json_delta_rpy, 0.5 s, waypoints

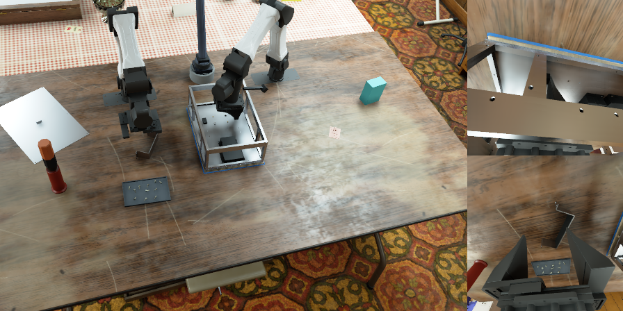R 294 -300 844, -1 0 -100, 0 100 0, 75. L 267 65 793, 0 -10 -100, 100 -4 0, 14. Camera 1401 -410 2071, -58 25 -78, 29 95 9

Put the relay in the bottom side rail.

{"right": {"position": {"x": -0.1, "y": -0.1, "z": 0.0}, "rotation": {"roll": -0.1, "pitch": 0.0, "yaw": -0.1}}, "left": {"position": {"x": -0.9, "y": 0.7, "z": -1.3}, "rotation": {"roll": 0.3, "pitch": 0.0, "yaw": -0.1}, "grip": 0.39}}
